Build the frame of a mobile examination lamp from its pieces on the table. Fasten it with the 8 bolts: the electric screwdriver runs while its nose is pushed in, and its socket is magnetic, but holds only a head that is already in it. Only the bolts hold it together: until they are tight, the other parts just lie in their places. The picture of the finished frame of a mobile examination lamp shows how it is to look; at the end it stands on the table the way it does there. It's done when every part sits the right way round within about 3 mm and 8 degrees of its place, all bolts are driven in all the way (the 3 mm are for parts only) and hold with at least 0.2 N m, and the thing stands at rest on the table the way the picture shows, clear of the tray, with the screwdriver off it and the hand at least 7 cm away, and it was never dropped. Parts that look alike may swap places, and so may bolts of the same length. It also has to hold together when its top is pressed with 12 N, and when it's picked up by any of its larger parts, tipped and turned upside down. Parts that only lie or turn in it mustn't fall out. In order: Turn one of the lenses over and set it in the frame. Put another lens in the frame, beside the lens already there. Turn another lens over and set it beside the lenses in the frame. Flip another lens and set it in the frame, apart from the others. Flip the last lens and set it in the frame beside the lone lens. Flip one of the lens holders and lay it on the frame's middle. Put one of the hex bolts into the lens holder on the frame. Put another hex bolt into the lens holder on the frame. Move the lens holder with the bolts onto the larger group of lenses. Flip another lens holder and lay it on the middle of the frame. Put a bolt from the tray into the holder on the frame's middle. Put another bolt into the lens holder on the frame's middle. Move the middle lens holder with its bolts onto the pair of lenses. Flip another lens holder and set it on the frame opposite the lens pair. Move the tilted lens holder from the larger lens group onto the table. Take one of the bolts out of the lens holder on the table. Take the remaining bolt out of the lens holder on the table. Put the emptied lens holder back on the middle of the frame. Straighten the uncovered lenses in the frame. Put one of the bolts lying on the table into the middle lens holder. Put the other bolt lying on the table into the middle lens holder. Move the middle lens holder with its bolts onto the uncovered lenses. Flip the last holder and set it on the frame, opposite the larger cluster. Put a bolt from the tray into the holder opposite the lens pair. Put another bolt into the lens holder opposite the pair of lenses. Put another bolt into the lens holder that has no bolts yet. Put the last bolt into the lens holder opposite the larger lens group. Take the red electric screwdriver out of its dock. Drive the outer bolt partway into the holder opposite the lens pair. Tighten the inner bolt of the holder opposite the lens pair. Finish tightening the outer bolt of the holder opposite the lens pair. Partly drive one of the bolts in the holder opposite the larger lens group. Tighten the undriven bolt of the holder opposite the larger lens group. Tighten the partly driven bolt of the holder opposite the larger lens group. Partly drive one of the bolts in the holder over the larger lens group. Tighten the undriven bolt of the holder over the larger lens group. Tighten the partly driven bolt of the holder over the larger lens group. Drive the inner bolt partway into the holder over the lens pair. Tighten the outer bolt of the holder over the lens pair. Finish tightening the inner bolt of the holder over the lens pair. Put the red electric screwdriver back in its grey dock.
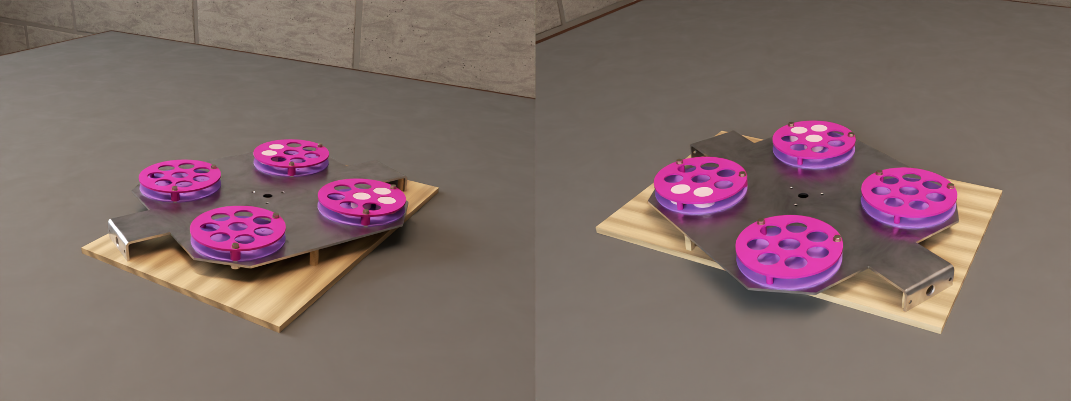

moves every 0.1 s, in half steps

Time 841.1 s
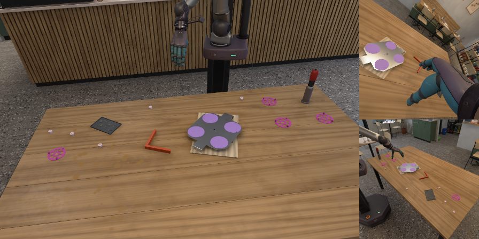C539 R497640545499600500487500401096t515488623i521606624m504606625r487607622l472604602e548552636

R500498503
hold
hold
hold
R501500502
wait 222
Ri498500500m500488501r500494501l500499500
Ri496500500m500457488r500467498l502482507
Ri495500500m502442464r502439474l505451500
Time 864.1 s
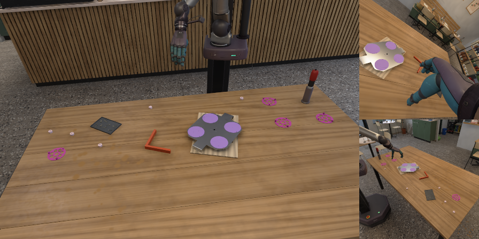C539 R497640545499600500487500401093t515488623i519605624m504586624r487593623l472599605e548552636

Rm502459455r502447453l507439474
Ri498500500m502483468r504473453l505459452
Rr502494475l503487463
Rm500498493r500499492l500500483
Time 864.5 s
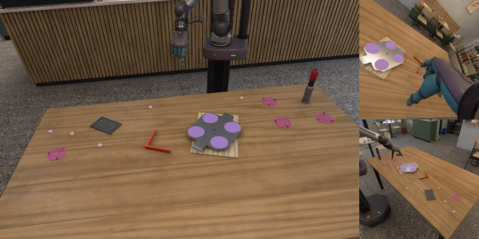C539 R497640545499600500487500401072t515488623i515605624m506544579r490540570l479538564e548552636

Rm500500495r500500495l500501495
hold
Rr500500498
Rr500500499
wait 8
R501500502
R508504501
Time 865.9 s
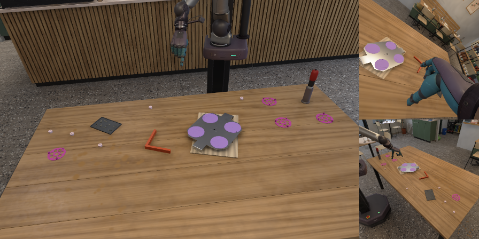C539 R497640545499600500487500401072t515488623i515606624m506544574r490540566l478539560e548552636

R520512500t500506502i500494502
R538524497t500512502i500489502
R558536495t500511501i500488501
R580550494500498500500t500510499i500489497
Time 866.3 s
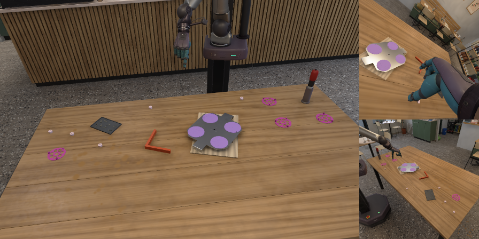C539 R502643545500600500486500401056t515499625i515594626m506544574r490540566l478539560e549552636

R597560494t500508495i500490491
R606568497t500510489i501488483
R612572501t501511484i501490486
R612574505502500499500t501510487i501491492
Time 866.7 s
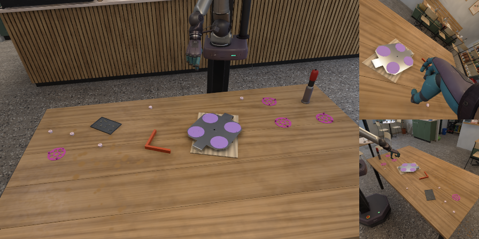C539 R517653543499600500487500401034t516512614i516578610m506544574r490540566l478539560e551552636

R613576509t501512492i501492498
R614576514t499503498i500498499l501500499
R615576518t500509497i501492497m500500497r500501498l501500497
R612578525t501513496i502487495r500500497
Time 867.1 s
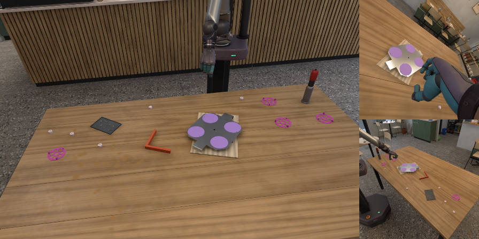C539 R535666545500600501487501401021t516522606i517570607m506544573r490540565l479539559e553552633

R610578529t502516495i503485494m500500497r500500497l501500497
R608580533t502512497i502490497m500500497r500500497l501500497
R606580537502500499500t500492503i498510505m500500502r500500502l500500502
R602582542m500499504r500500502l500500502
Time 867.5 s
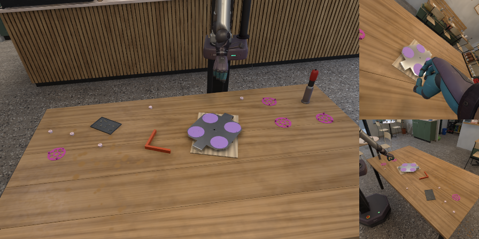C539 R551677548500600500487500401000t518537602i520557602m506544570r490540562l479539556e556554626

R600582546
R598582553500502500500m500500502r500500502l500500502
R595582557
R593582561498500501500
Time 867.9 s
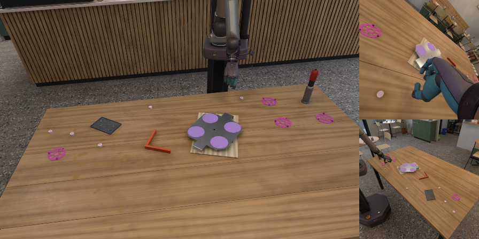C539 R569691556500600501487501401017t517525606i517570608m506543574r490540566l479539559e560558615

R586580561
R575574556497500500500
R561562550497500500500
R543546538
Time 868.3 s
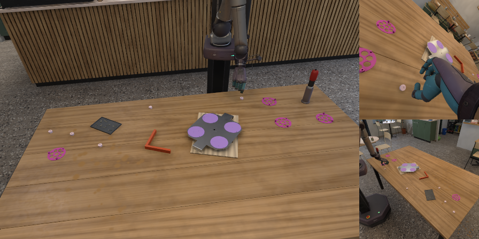C539 R581703564500600500487500401017t517525606i517570608m506543574r490540566l479539560e567566602

R528530529
R515516517
hold
hold
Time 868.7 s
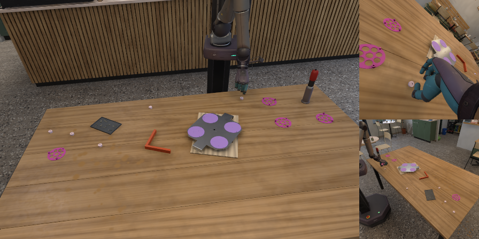C539 R585707568500600500487500401017t517525606i517570608m506543574r490540566l479539560e570569597

hold
hold
R498500501
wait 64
R498500501500500503500
R500500503499500506500
